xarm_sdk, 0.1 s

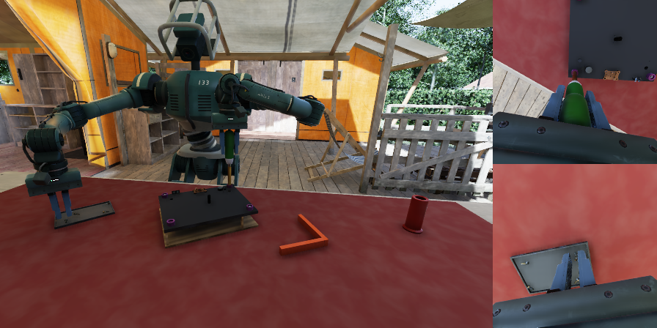R 559 -229 38, 0 1 -100, 71 -70 0, 12. L 340 207 187, -1 0 -100, 35 -94 0, 34. Base. Camera 1069 346 370, -95 -11 -30, -12 99 2
right.set_servo_cartesian([559.4, -229.2, 37.7, -179.9, -0.4, 45.4])
right.set_gripper_position(93)
left.set_servo_cartesian([339.8, 207.0, 187.1, -180.0, 0.5, 20.4])
left.set_gripper_position(263)
base.move(0.0, 0.0, 0.0)

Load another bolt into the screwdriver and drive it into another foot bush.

right.set_servo_cartesian([559.7, -229.1, 37.4, -179.9, -0.3, 45.4])
left.set_servo_cartesian([339.9, 207.0, 183.6, -180.0, 0.6, 20.2])
left.set_gripper_position(0)
base.move(0.0, 0.1, 0.0)
